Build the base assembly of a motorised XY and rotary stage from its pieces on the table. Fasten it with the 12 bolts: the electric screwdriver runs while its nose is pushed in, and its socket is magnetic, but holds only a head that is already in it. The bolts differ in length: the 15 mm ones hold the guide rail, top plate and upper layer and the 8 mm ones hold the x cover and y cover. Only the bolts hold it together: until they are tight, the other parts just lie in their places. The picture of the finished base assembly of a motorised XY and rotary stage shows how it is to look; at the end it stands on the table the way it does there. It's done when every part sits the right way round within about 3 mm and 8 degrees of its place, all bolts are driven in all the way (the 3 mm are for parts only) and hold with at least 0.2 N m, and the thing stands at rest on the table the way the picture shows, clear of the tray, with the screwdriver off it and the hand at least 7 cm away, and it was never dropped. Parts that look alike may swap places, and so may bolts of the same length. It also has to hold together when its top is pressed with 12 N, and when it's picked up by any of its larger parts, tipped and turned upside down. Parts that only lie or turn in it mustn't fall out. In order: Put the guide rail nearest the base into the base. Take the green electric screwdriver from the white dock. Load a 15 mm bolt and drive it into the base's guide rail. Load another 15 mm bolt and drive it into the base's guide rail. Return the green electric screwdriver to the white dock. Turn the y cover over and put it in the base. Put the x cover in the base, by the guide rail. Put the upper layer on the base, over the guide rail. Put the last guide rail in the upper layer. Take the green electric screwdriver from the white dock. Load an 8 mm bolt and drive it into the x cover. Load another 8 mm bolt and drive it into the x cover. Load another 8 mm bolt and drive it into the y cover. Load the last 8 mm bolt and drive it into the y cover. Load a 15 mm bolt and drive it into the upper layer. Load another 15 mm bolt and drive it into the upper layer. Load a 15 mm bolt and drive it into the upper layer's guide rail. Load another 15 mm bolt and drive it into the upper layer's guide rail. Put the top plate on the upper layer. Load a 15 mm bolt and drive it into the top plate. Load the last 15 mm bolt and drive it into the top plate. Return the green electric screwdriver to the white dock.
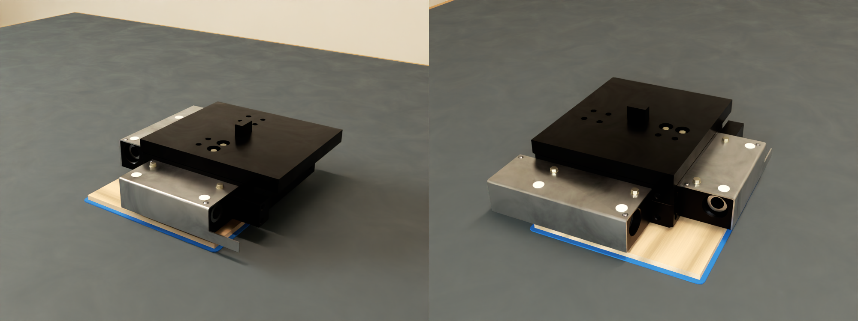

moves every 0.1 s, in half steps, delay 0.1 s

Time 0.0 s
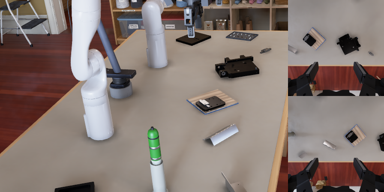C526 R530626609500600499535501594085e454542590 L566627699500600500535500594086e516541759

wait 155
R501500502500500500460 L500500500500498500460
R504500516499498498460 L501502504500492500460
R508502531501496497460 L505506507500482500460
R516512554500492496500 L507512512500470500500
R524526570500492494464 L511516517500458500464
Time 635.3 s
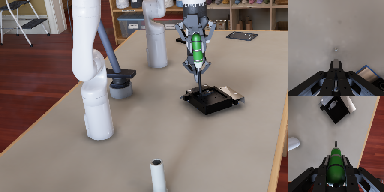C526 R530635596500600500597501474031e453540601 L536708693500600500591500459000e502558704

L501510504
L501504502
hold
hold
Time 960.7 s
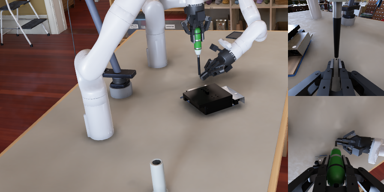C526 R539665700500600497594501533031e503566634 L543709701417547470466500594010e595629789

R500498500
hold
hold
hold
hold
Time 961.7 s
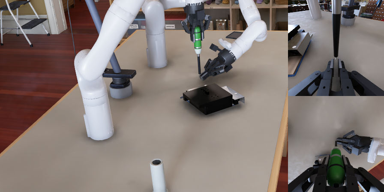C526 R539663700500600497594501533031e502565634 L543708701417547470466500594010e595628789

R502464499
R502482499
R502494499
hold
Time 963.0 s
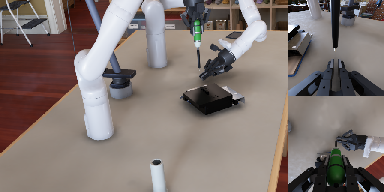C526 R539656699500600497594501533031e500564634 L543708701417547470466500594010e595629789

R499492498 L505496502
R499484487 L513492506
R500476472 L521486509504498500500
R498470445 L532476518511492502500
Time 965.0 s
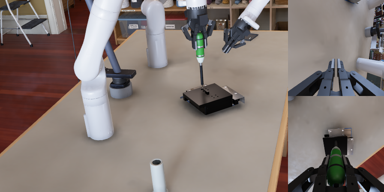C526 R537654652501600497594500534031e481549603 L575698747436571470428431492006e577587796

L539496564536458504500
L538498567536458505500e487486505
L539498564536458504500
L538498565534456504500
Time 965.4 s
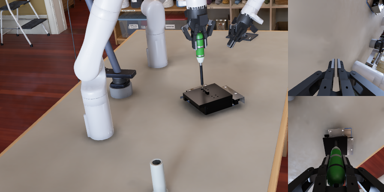C526 R537654652501600497594500534031e481549603 L584697760443577470439436453006e573583797

L537498563531454503500
L537498563532454505500
L537500563531454503500
L537500563529454504500
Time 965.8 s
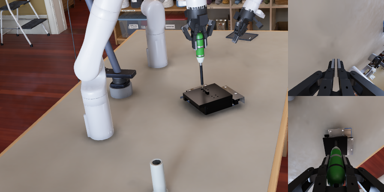C526 R537654652501600497594500534031e481549603 L592697774450582471462449423006e571580797

L536498566529452504500
L537498563527450505500
L539498562527450503500
L538498565525450503500
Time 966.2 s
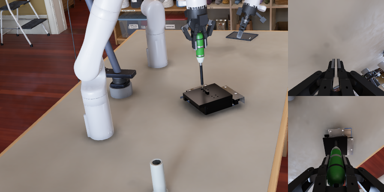C526 R537654652501600497594500534031e481549603 L600696789459587472499468405006e571580797

L538498565523450504500
L536496566522450502500
L535496564522450502500
L537498563520448503500
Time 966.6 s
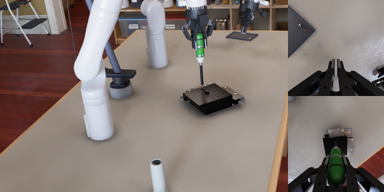C526 R537654652501600497594500534031e481549603 L607695801466590472530482406006e571582799

L535506559519448504500
L532516556518450502500
L530524551516454502500
L524532540513460501500
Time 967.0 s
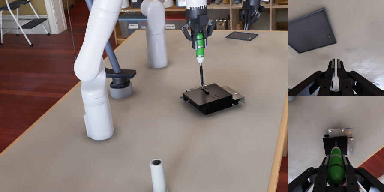C526 R537654652501600497594500534031e481549603 L614697813474593473562495422006e573585801

L515536528509470501500
L508538516504484500500
L504536509502494499500
L500528500
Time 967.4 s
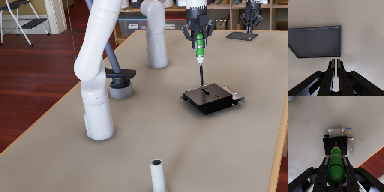C526 R537654652501600497594500534031e481549603 L617706818477594474576500435006e576592804

L502518499
L500510500
L500506500
hold
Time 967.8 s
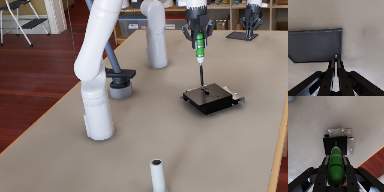C526 R537654652501600497594500534031e481549603 L617708818478594474576500435006e577593804

hold
hold
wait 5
R500502500
R498506501
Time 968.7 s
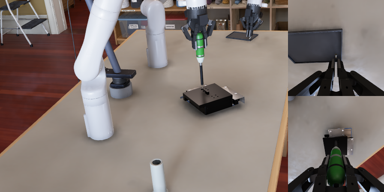C526 R537654652501600497594500534031e481549603 L617708818478594474576500435006e577593804

R498510501
R499510503
R501508502
R500506500
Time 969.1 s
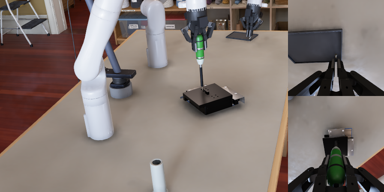C526 R537656652501600497594500534031e482549603 L617708818478594474576500435006e577593804

R500504500
R500504500
R500504500
R500504500
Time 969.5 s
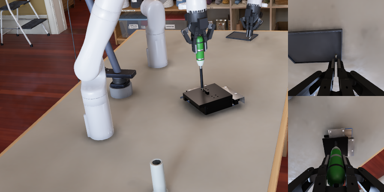C526 R537657652500600497594500534031e483550603 L617708818478594474576500435006e577593804

hold
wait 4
R500500500
R500504500
R500510500
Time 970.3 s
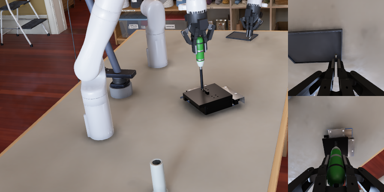C526 R537658652501600497594500534031e483550603 L617708818478594474576500435006e577593804

R500512500
R500514500
R500514500
hold
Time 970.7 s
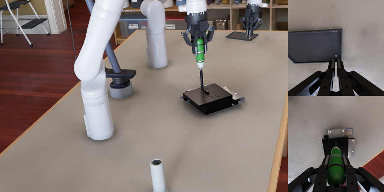C526 R537660652500600497594501534031e484550604 L617708818478594474576500435006e577593804

R499510498
R499512498
R499514498
hold
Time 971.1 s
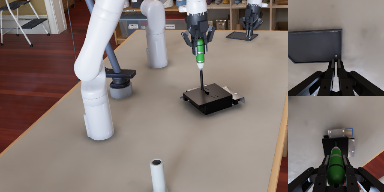C526 R537660652500600497594501534031e484550604 L617708818478594474576500435006e577593804

hold
R500512500
R500514500
hold
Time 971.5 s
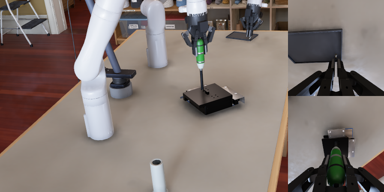C526 R537660652500600497594501534031e484550604 L617708818478594474576500435006e577593804

R499514498
hold
hold
hold
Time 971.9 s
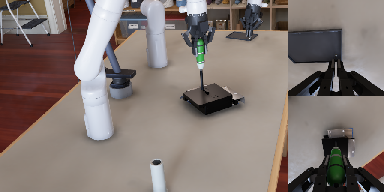C526 R537660652500600497594501534031e484550604 L617708818478594474576500435006e577593804

hold
hold
R499514498
hold
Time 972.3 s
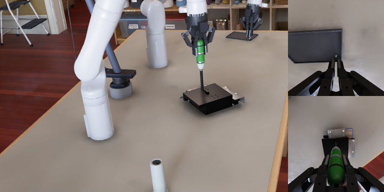C526 R537661652500600497594501534031e484550604 L617708818478594474576500435006e577593804

hold
hold
hold
hold
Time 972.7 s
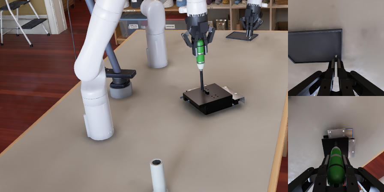C526 R537661652500600497594501534031e484550604 L617708818478594474576500435006e577593804

Re498498507
hold
hold
R500514500
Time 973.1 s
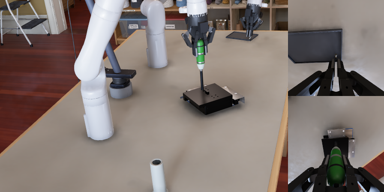C526 R537661652500600497594501534031e484550604 L617708818478594474576500435006e577593804

hold
hold
hold
hold
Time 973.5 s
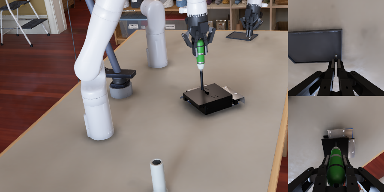C526 R537661652500600497594501534031e484550605 L617708818478594474576500435006e577593804

R499514498
hold
hold
hold
